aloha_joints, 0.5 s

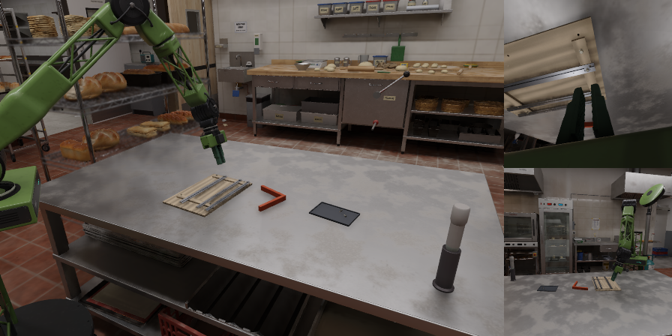R joints -4 46 107 -43 28 104, 868 -23 74, 13 -31 -94, 88 47 -3, 12. Torso joints 622. Base. Camera 354 -1266 601, 43 82 -38, 88 -48 -3
[-0.067, 0.799, 1.866, -0.753, 0.480, 1.819, 0.12, 0.622, 0.000, 0.000, 0.000]

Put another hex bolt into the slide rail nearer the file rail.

[-0.066, 0.800, 1.865, -0.752, 0.480, 1.817, 0.12, 0.622, 0.021, -0.031, 0.019]
